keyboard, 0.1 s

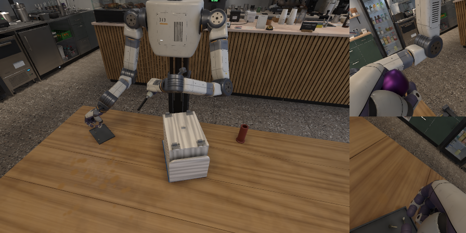R -466 673 752, -8 99 -8, -98 -6 16, 4, tips 17 33 107, 18 61 108, 7 43 74, -10 40 66, -21 39 59. L -102 475 813, -13 87 48, 83 35 -42, 0, tips 36 -65 102, 20 -35 71, 5 -34 70, -9 -32 64, -22 -31 61. Base. Camera 712, 0 62 79, 100 0 0

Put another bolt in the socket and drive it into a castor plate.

R> f7 s1 x1
